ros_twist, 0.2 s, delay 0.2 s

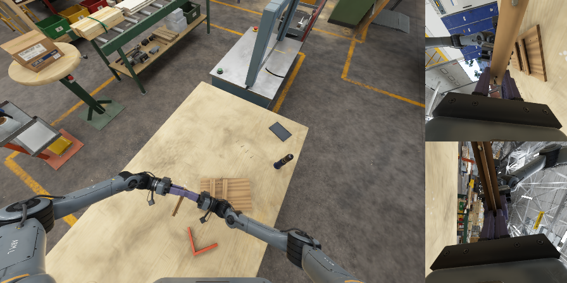R 300 134 163, 35 90 24, -46 -6 89, 6. L 307 152 168, -22 -96 -20, 46 8 -88, 28. Base. Head 0 64. Camera 222 0 930, 44 0 -90, 0 -100 0

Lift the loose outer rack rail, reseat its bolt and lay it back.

right_twist: {linear: {x: 0.000, y: 0.000, z: 0.000}, angular: {x: 0.00, y: 0.00, z: 0.00}}
right_gripper: {position: 0.007}
left_twist: {linear: {x: 0.000, y: 0.000, z: 0.000}, angular: {x: 0.00, y: 0.00, z: 0.00}}
left_gripper: {position: 0.000}
cmd_vel: {linear: {x: 0.000, y: 0.000}, angular: {z: 0.00}}
head: {pan: 0.00, tilt: 0.00}
